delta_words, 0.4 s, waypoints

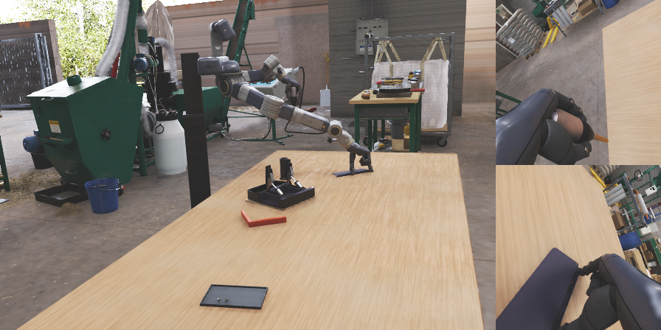R 491 567 2110, 10 96 -27, 93 0 36, 60, tips 15 -4 124, 15 98 126, 6 43 74, -10 40 66, -21 39 60. L 239 279 2638, 0 100 0, -99 0 -11, 27, tips 14 -23 124, 24 -66 126, 6 -66 126, -10 -43 56, -22 -42 51. Base. Camera 580, -1 23 97, 100 6 0

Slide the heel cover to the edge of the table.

R right 0 tipaway 0 close 19t500516502i500487502m500500497r500500497l500500497 L up 1 close 15t501479494i498511497m500510496r500500500l500500500 B500500500
